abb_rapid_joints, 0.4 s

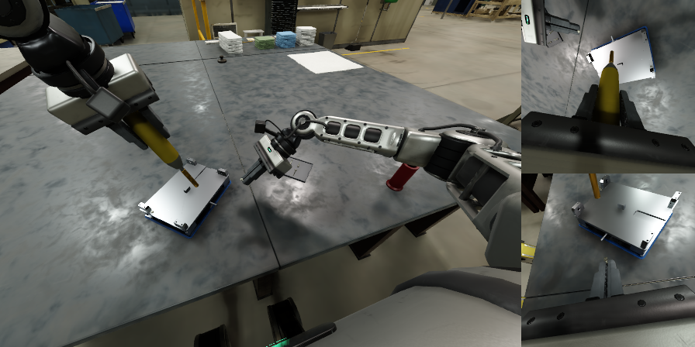R joints 61 50 -74 96 -67 56 -64, 446 -93 76, -3 75 -66, 100 5 1, 2. L joints 122 36 -105 110 103 -70 85, 443 78 260, 29 -19 -94, -17 95 -24, 34. Torso joints 344. Base. Head -18 47. Camera 116 -25 457, 65 -21 -73, -31 -95 0
T_ROB_R: MoveAbsJ [61.1,49.6,-73.8,96.1,-67.1,56.3,-63.5], vmax, fine, tool0;
T_ROB_R: g_MoveTo 1.7;
T_ROB_L: MoveAbsJ [122.2,35.9,-105.0,110.1,103.2,-70.0,84.7], vmax, fine, tool0;
T_ROB_L: g_MoveTo 33.7;
Set_torso [344.1];
Set_base [0.0,0.0,0.0];
Set_head [-18.2,46.9];

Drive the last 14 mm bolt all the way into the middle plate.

T_ROB_R: MoveAbsJ [52.7,49.7,-68.0,94.8,-56.0,51.6,-73.2], vmax, fine, tool0;
T_ROB_R: g_MoveTo 0.5;
T_ROB_L: MoveAbsJ [118.5,31.3,-102.2,109.0,101.8,-60.6,91.6], vmax, fine, tool0;
T_ROB_L: g_MoveTo 0.0;
Set_head [-18.1,46.9];
